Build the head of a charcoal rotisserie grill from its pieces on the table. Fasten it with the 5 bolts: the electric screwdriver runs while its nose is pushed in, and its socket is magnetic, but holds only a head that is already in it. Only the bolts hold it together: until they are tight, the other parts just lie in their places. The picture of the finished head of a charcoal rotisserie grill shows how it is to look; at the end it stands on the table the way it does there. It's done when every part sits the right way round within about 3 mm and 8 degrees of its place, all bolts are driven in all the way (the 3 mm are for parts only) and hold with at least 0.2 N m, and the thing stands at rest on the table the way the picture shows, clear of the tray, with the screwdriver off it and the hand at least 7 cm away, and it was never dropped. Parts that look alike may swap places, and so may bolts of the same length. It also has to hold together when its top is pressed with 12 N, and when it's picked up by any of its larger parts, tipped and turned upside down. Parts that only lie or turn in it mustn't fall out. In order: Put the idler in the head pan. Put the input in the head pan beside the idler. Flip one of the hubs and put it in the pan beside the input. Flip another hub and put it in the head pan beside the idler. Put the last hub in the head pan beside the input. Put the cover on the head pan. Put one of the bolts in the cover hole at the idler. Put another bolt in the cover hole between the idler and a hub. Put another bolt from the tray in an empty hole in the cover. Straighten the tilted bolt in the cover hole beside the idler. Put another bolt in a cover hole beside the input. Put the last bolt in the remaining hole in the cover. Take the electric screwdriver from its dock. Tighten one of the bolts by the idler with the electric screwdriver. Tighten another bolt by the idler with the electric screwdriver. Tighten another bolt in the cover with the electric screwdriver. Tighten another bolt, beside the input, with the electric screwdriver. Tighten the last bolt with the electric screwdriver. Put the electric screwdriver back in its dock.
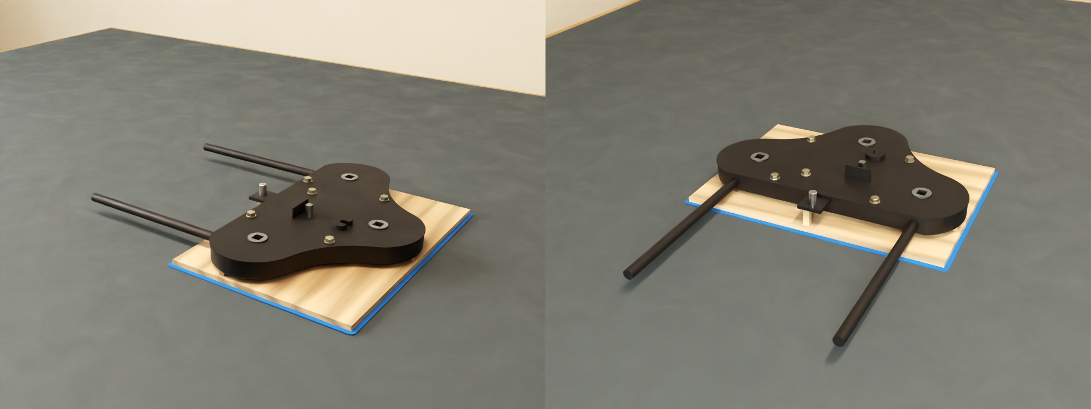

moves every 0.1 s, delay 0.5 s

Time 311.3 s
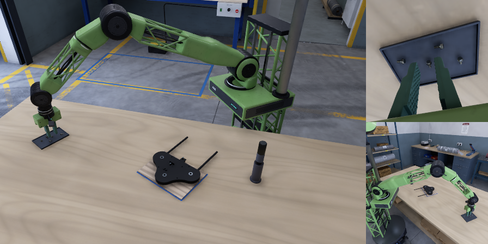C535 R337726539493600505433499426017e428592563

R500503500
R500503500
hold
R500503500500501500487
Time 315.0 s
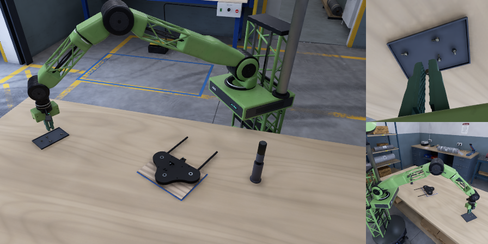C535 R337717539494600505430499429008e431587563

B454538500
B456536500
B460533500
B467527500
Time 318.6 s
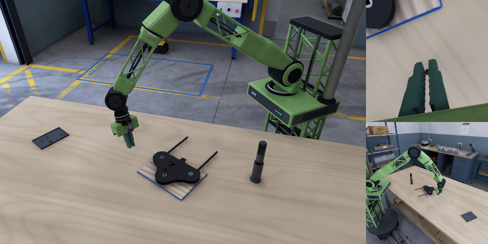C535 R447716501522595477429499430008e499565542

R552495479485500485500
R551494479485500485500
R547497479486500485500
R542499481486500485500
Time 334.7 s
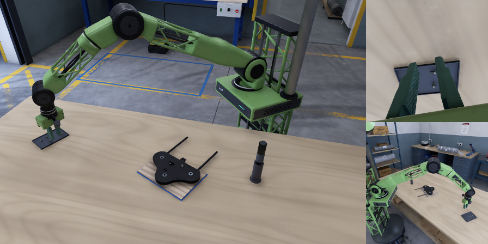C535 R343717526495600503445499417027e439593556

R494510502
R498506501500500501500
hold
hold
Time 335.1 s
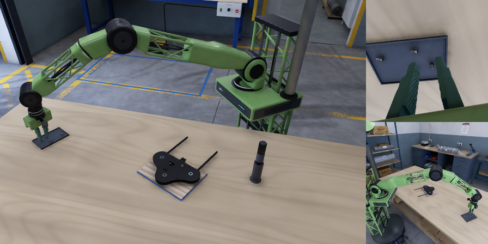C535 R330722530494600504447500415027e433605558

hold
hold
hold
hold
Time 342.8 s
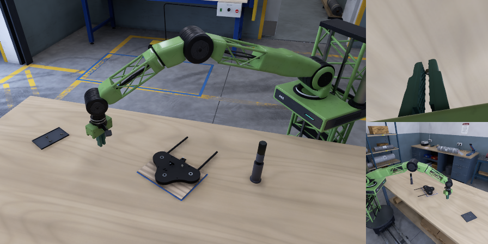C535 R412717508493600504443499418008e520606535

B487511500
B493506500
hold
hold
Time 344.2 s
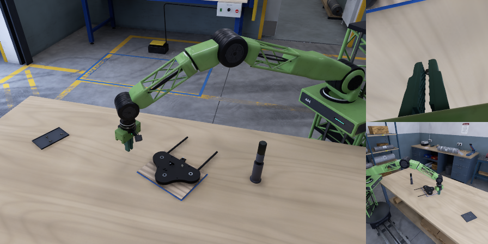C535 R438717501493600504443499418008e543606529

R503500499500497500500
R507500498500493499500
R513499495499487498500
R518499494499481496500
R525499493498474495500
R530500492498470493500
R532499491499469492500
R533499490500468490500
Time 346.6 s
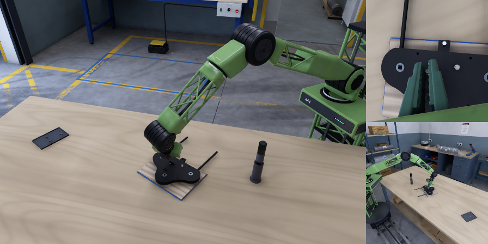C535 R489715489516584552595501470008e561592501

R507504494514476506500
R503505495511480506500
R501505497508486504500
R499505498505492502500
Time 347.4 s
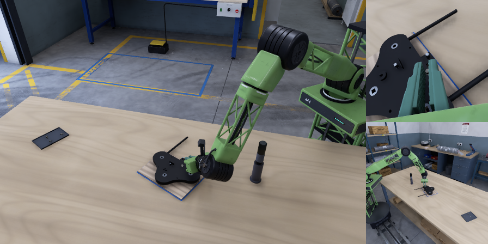C535 R502715485454548575585501552008e580587478

hold
hold
hold
hold
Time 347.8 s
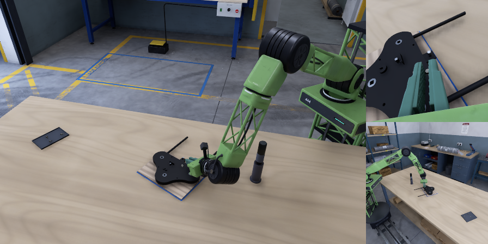C535 R502716485449545574582500557008e580588477

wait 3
R500501500
R499504500
R499506499
R499507499
R500506499
R500505500
R500503500
R500502500
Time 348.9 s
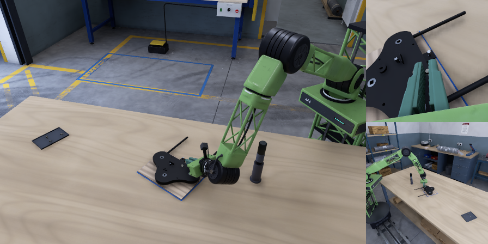C535 R502717485449545574582500557008e579589477

hold
hold
hold
hold
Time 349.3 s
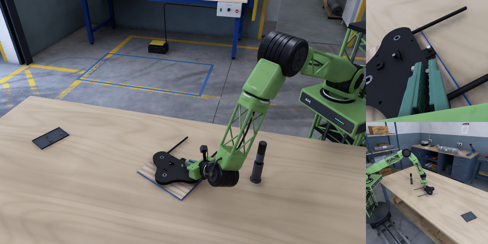C535 R502719485449545574582500557008e579591476

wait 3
R500501501
R500502501
hold
R500501501500501500514
R500500501500501500505
hold
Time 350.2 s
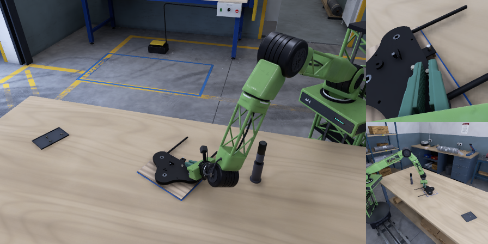C535 R502720485449545574582500557008e579591476

hold
hold
R500498500
R500495500497500498514
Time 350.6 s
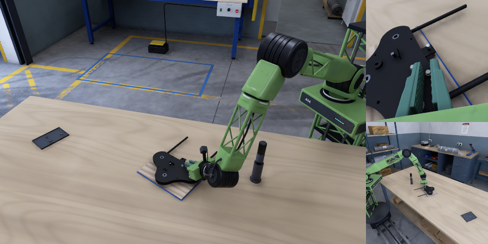C535 R502720485450545574583500556020e578592476

R500494499492500494500
R501493499487500491500
R502496498481500487500
R503497497476500483500
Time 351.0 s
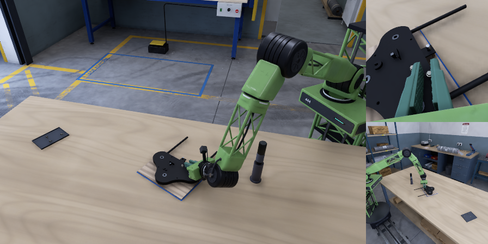C535 R502720485450545574583500556013e578591476

R503496496475500482500
R503495495475500483500
R503495495478500485500
R502493496480500486500
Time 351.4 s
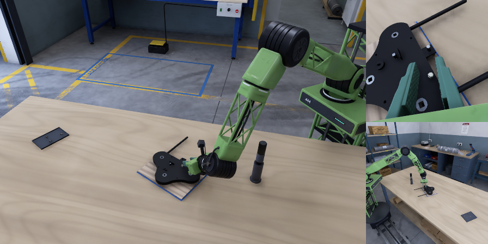C535 R502718484455560566583500556027e579584481

R502494496481500487500
R502491497482500488500
R502490496483500488500
R501491497485500489500
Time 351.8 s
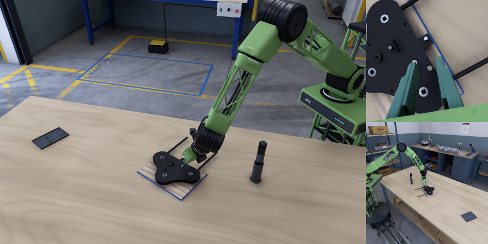C535 R504715482476590536583500556027e579567499

R501492498489500492500
R501495498494500496500
hold
R500500500499500499500
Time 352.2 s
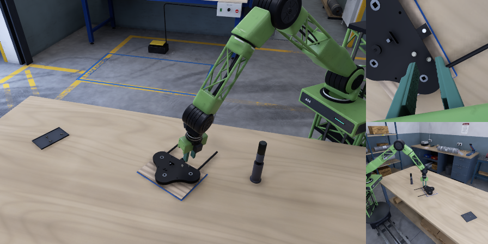C535 R505712481493599511583500556027e576562511

hold
hold
hold
hold
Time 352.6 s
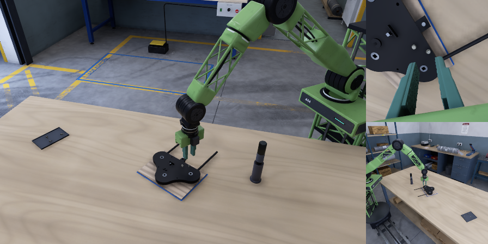C535 R505709480499600501583500556027e575560515

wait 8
R500501500
R500503500
R501505500
R501509499
R501513499500499500500
R501516498
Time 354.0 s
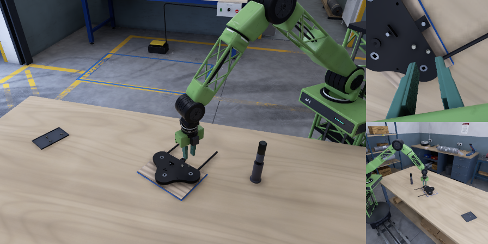C535 R505709480500600500583500556027e574560515

R502516498
R501513499
R501508500
hold
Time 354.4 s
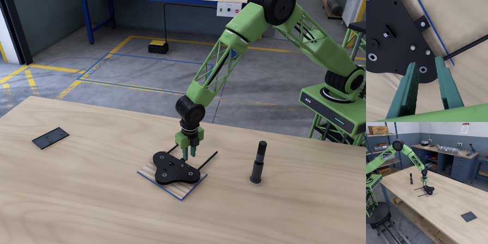C535 R505712480500600500583500556027e573563514

hold
hold
hold
hold
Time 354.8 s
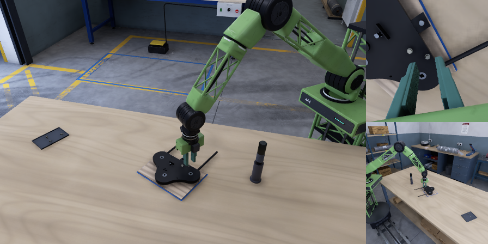C535 R505718479500600500582500557027e571566513

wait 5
R500500500500500500490
R499502500
R499504499
R500507499
R500509499
R500509500
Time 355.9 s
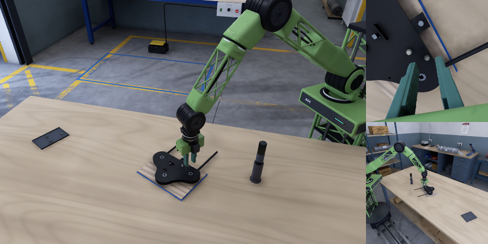C535 R506719479500600500582500557027e571566513

R500508500
R500505500
R500504500
hold
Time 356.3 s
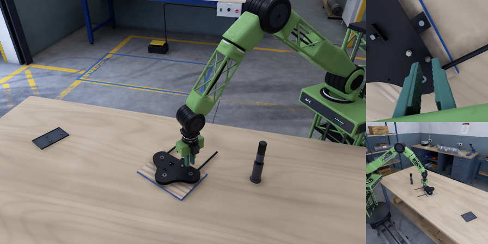C535 R505721479500600500582500557017e570568512

hold
R500500500500500500490
hold
hold
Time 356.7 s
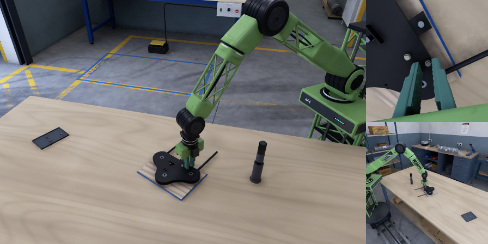C535 R505724479500600500582500557017e569570512

hold
hold
hold
hold
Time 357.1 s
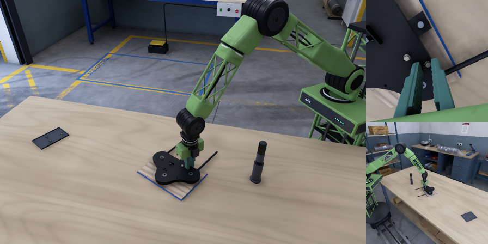C535 R505724479500600500582500557010e569570512

hold
hold
hold
R500500500500500500505
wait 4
R500498500
R500496501500500500514
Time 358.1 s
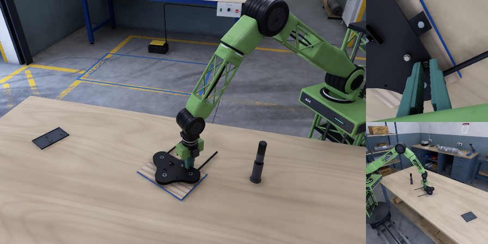C535 R505724479500600500582500557014e569570512

R500492501
R500489500
R500489499
R500492500
hold
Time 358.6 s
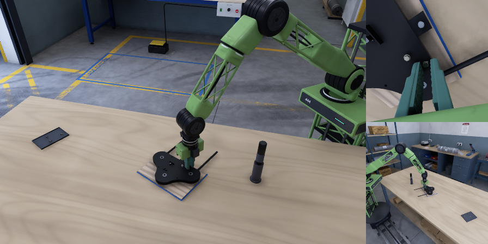C535 R505724479500600500582500557013e569569512

R500499500
hold
hold
hold
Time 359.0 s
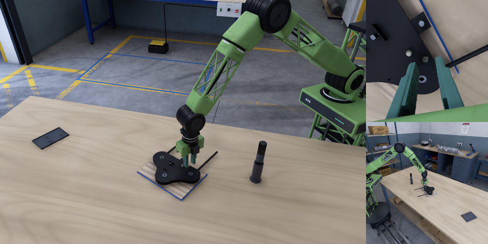C535 R505720479500600500582500557027e571567512

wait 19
B502499500
B506495500
B512489500
B520484500
B526479500
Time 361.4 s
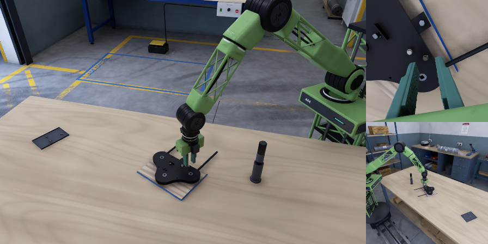C535 R505719479500600500582500557027e571566513

B531474500
B537470500
B542466500
B545462500
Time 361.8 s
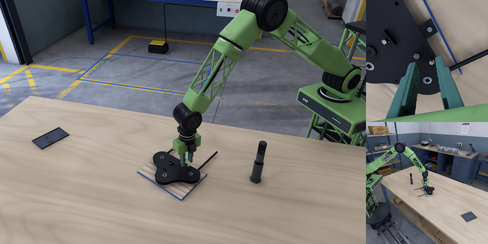C535 R499719481500600500582500557027e565566514

B548460500
B551459501
B552457501
B553456500
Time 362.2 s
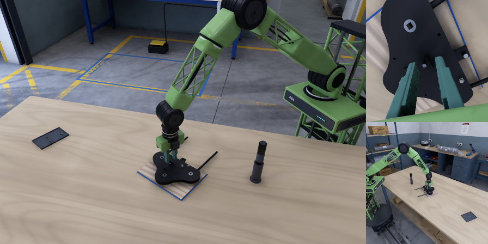C535 R482719485500600500582500557027e551566518

B553456500
B552457500
B550459500
B547461500
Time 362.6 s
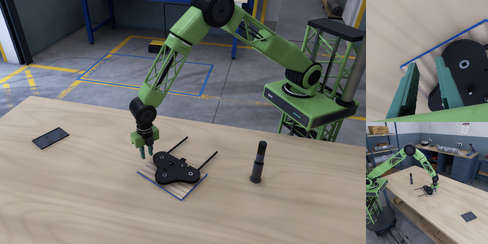C535 R455719492500600500582500557027e525566525

B544463500
B540467500
B535471500
B529475500
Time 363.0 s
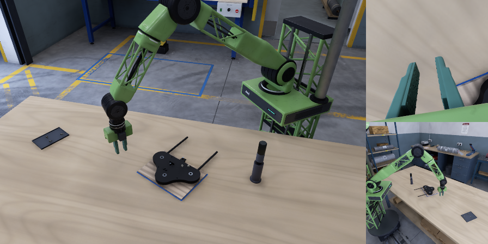C535 R426719500500600500582500557027e495566533

B524481500
B518486500
B511490501
hold
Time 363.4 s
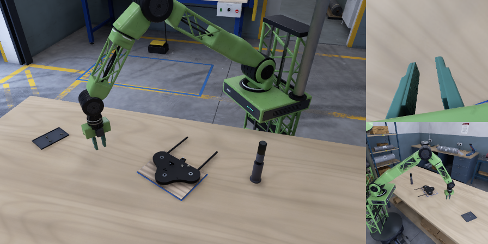C535 R402719507500600500582500557027e470566540

hold
hold
hold
hold
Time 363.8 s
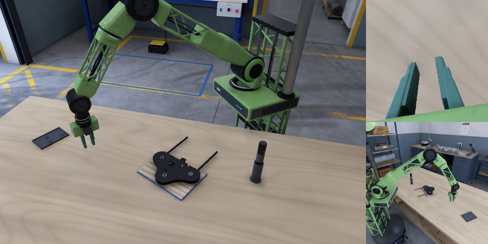C535 R390719510500600500582500557027e455566544

hold
hold
hold
hold
hold
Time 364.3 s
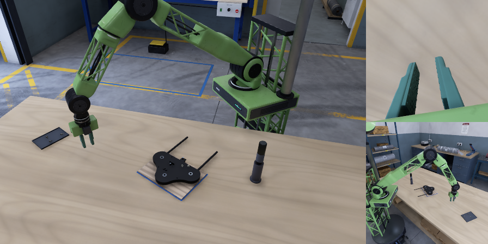C535 R390719510500600500582500557027e456566544

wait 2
R499500501
R496499502
R489499505
R481499509500499500500
R472499513
R466499516499499499500
R461499518
R459499519499499500500
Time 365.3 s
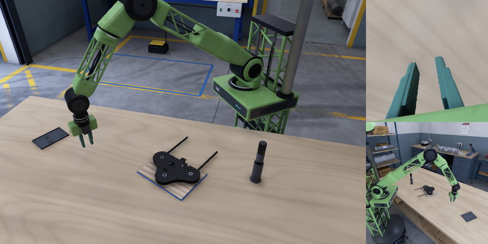C535 R389719511500600500582500557027e455566544

R460500519499498500500
R460501519499498499500
R460501519498499499500
R460501519498499500500
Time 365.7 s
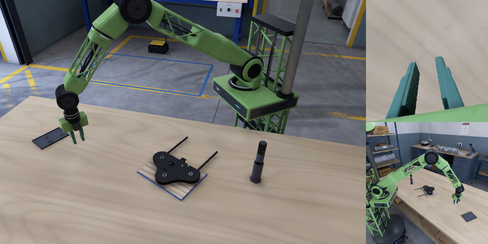C535 R376718517501600499581499558027e450571549

R458500520499499500500
R458501519499498499500
R461505519498499499500
R466508516498499499500
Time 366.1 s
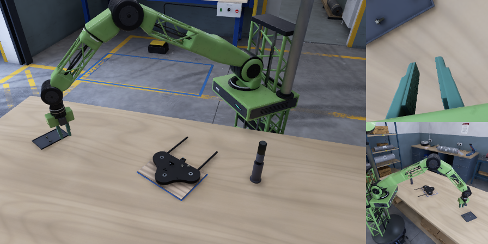C535 R358718525503600498580499560027e441580557

R473511512
R482513508499499500500
R489512505
R494509503499500500500
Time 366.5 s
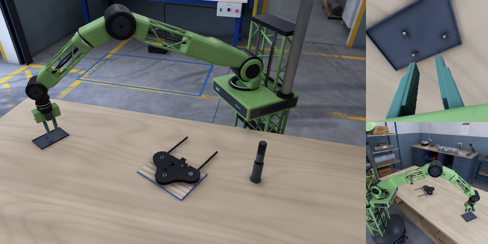C535 R338719535504600495578500562027e430596566

R499506501
R500502500
hold
hold
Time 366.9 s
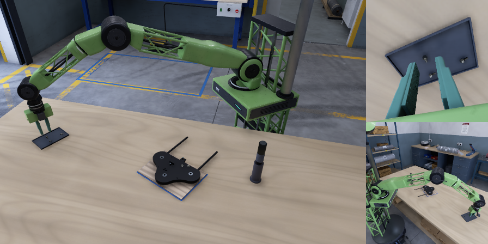C535 R329723539505600494577500563027e425605569

hold
hold
hold
hold
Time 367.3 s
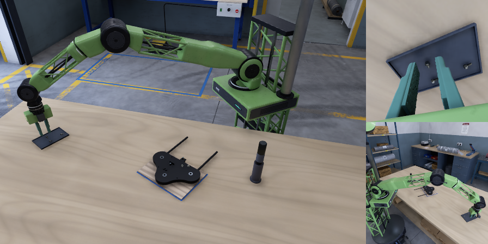C535 R328725540506600493578500563027e424608570

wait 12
R500501500500500500486
R500504500
R501507500
R500510499500499500500
R500510499
R499509499
R500506500
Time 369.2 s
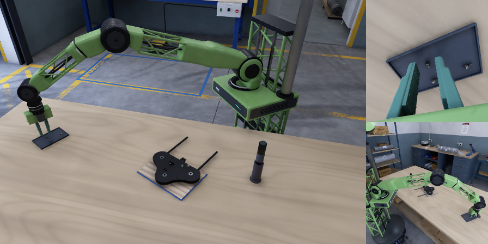C535 R328725540506600493578500563020e424608569

R500505500
hold
hold
R500502500500500500487
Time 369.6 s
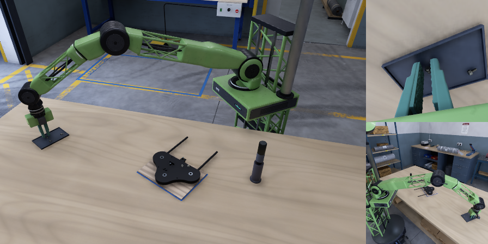C535 R328730539506600493577500564013e423611569

hold
hold
hold
hold
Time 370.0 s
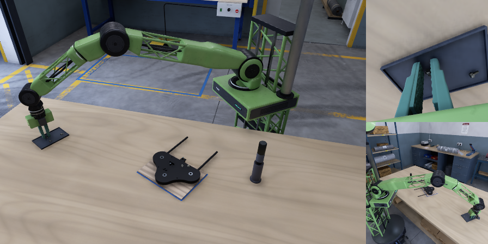C535 R328731539506600493577500564013e423612569

hold
hold
hold
hold
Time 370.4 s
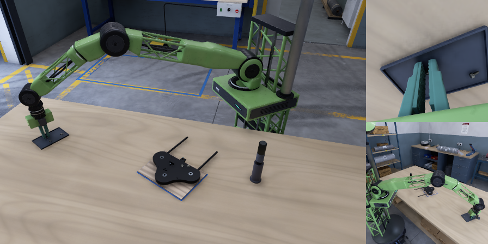C535 R328731539506600493577500564008e423612569

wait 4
R500500500
R500497500
R500492500
R500484500
R500479500
R500476500
R501478500
R501484500
R500490500
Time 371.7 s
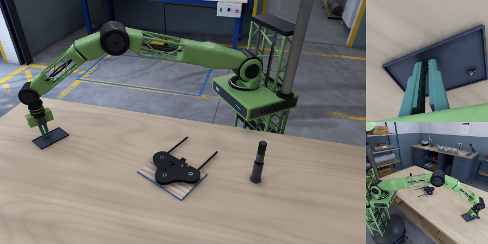C535 R328729539506600493577500564008e423611569

hold
hold
hold
hold
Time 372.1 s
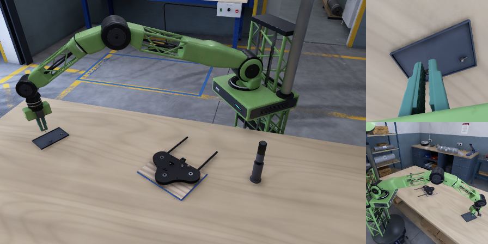C535 R329718539505600493577500564008e426604570

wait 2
B497503500
B490509500
B481515500
B474521500
R500499500 B468527500
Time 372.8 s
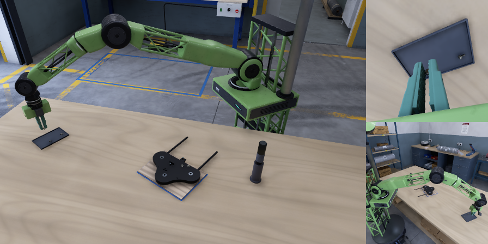C535 R329717539506600493577500564008e426604570

B462532500
B456536500
B453539500
B451541500
